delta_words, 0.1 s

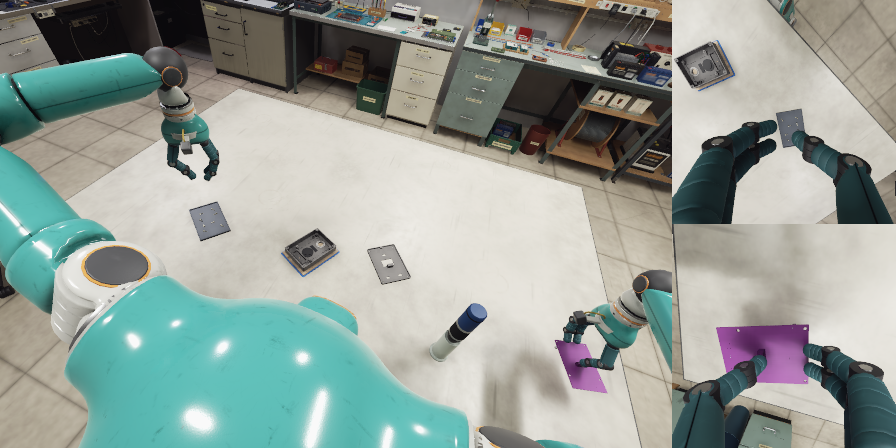R 625 672 247, -1 99 -12, 12 12 99, 39, tips 0 -27 145, 12 29 147, -12 29 146. L -287 477 566, 0 100 0, -96 0 -30, 16, tips 0 17 145, 12 -16 147, -12 -16 147. Base. Camera 1530, 6 74 66, 100 -8 0

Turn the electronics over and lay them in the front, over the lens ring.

R up 2 tipaway 0 close 15t500505499i500496499m500496499 L right 0 open 1t500500500i500500500m500500500 B500500500
